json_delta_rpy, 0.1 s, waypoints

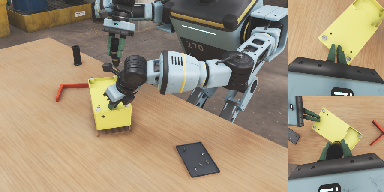R 534 -123 255, 34 10 -93, 27 -96 0, 33. L 647 -6 127, 1 -57 -82, -100 -1 0, 7. Base. Camera 1160 668 656, -61 -61 -51, -71 70 0

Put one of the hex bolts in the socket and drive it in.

{"right": {"position": {"x": 1.0, "y": -0.5, "z": -4.0}, "rotation": {"roll": 0.3, "pitch": 0.5, "yaw": 0.0}, "grip": 0.00}, "left": {"position": {"x": -0.2, "y": 0.0, "z": -8.9}, "rotation": {"roll": 0.7, "pitch": 0.5, "yaw": 0.0}, "grip": 0.08}, "base": {"forward": -0.1, "left": -0.3, "turn_left": 0.0}}
